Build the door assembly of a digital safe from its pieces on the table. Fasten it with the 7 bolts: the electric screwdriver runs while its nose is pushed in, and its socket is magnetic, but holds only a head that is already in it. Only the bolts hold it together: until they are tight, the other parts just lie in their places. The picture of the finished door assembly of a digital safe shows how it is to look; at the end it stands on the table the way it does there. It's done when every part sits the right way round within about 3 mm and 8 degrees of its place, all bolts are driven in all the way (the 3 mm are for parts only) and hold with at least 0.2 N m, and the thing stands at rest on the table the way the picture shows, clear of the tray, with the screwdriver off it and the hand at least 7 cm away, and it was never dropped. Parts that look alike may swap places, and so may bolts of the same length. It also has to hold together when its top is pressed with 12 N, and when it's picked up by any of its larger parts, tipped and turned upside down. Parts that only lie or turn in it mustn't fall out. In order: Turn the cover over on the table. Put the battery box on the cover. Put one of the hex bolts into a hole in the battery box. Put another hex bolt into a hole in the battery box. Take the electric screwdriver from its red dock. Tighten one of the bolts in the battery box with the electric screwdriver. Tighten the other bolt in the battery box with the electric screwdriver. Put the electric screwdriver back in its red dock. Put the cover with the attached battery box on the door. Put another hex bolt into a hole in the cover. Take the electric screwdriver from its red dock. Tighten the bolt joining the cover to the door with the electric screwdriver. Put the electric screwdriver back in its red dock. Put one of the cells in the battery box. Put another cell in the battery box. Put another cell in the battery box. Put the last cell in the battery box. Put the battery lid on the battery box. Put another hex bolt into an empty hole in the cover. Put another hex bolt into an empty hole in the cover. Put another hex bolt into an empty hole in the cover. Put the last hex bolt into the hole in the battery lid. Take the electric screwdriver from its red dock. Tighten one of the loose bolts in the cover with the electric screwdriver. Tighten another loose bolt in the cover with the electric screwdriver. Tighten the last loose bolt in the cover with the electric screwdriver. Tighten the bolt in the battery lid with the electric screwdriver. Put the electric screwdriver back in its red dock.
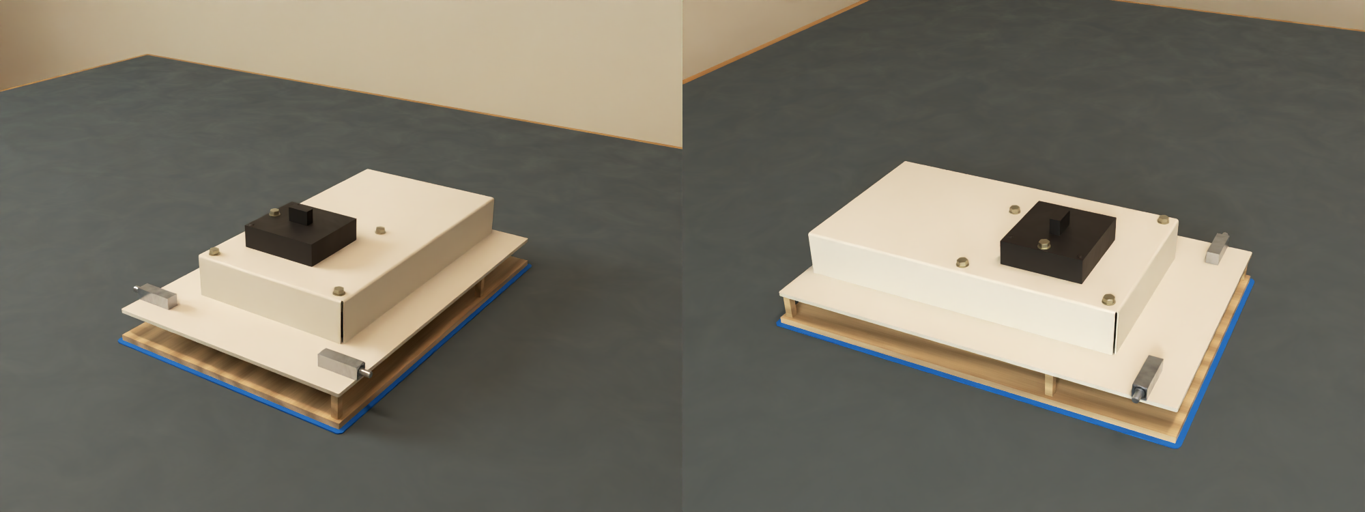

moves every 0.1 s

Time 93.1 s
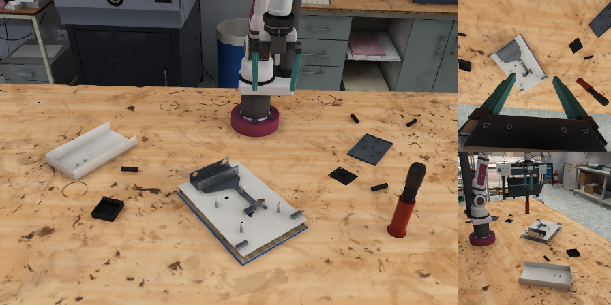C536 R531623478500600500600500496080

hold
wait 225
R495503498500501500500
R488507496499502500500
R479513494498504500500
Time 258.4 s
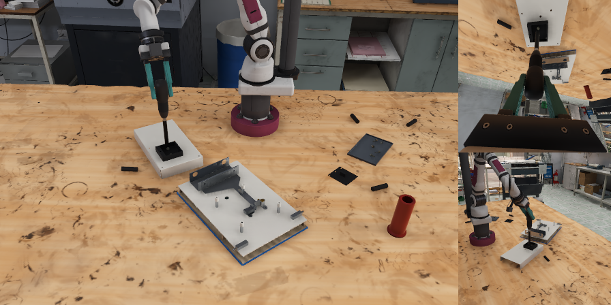C536 R458647511517582445595500530037

R501504500
R501504500
R500504500
R500505500
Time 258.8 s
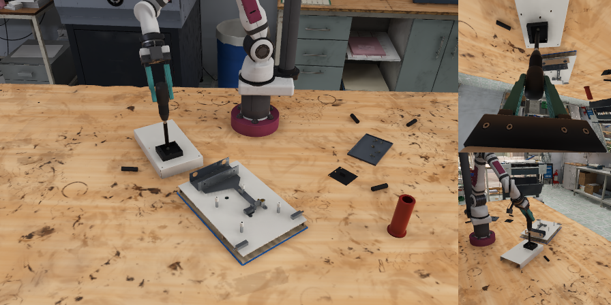C536 R458649511517582445595500530037

R501505500
R501504500
R500503501
R500503501
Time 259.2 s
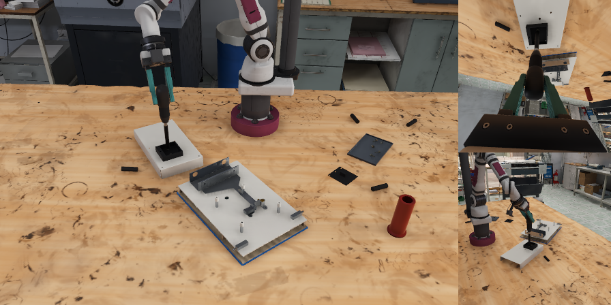C536 R458651511517582445595500530037

R500502500
R500502499
R499501500
R499502500
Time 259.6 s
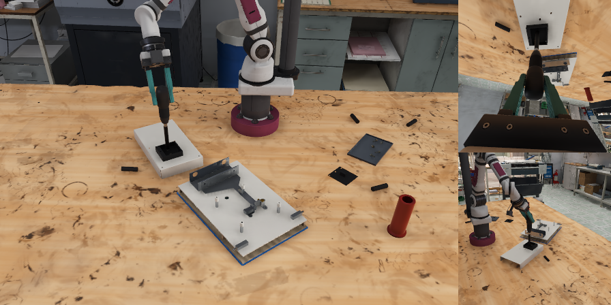C536 R458652511517582445595500530037

hold
hold
hold
R500502500
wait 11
R501502500
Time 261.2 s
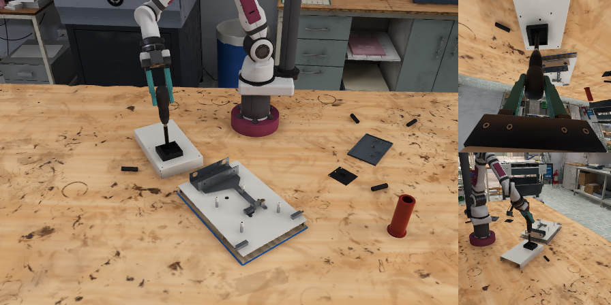C536 R458652511517582445595500530037

hold
R500501501
hold
R499502501
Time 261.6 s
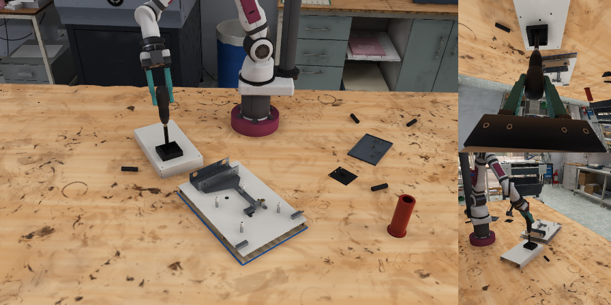C536 R458653512517582445595501530037

hold
R499501499
hold
R500501499
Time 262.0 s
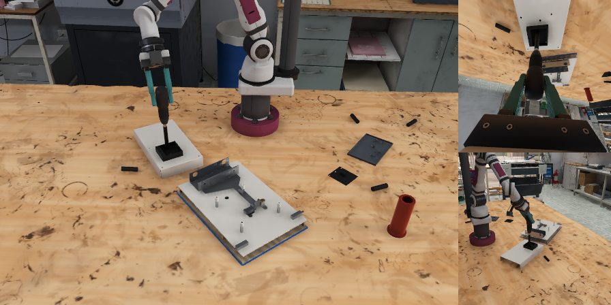C536 R457653512517582446595500530037

R501501499
R501501500
R501502500
hold
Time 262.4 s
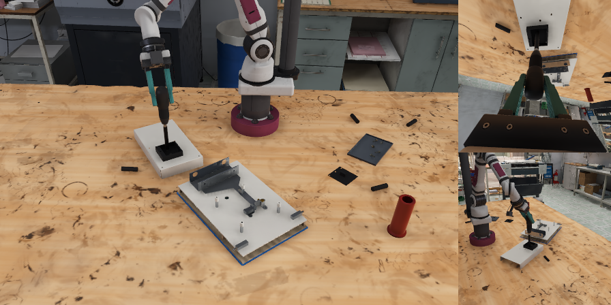C536 R458653512517582445595500530037

R501502499
hold
R500503499
hold
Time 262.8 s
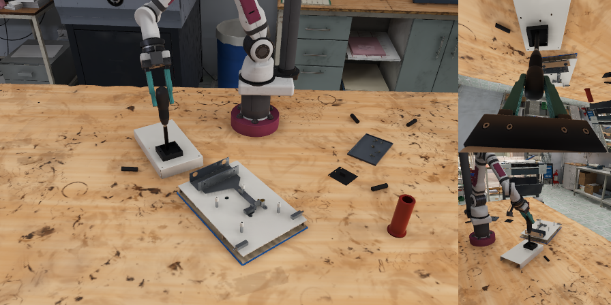C536 R458653511517582446595500530037

hold
R501503500
hold
hold
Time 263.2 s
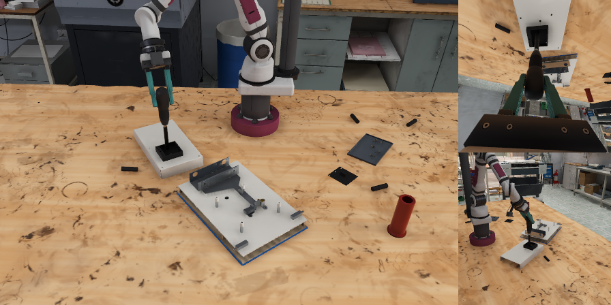C536 R458653512517582446595501530037

hold
R500503499
hold
R501503499
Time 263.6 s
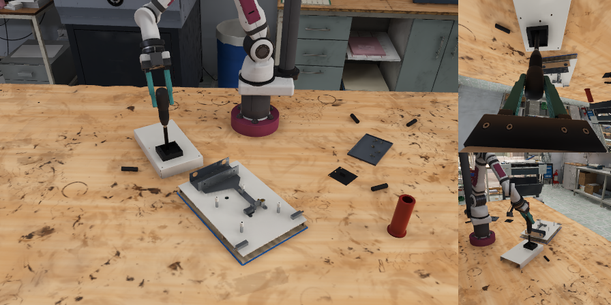C536 R458654511517582446595500530037

R501503500
R500503500
hold
R500503499
